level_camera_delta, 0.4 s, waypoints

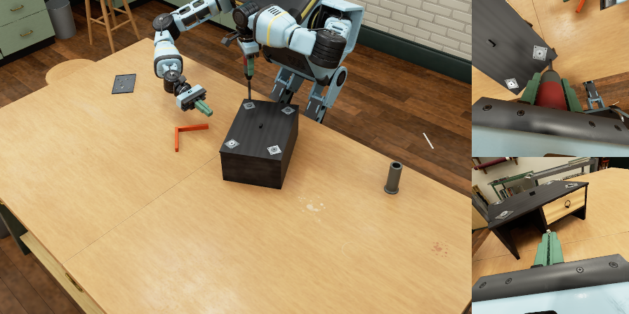R -166 1089 1471, 69 24 -69, -71 0 -71, 2. L -8 936 1513, 0 100 -1, -27 1 96, 36. Base. Camera 1210, -4 67 74, 100 6 0

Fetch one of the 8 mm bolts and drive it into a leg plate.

R500496500500500500499 L500504500500500500465 B500500500
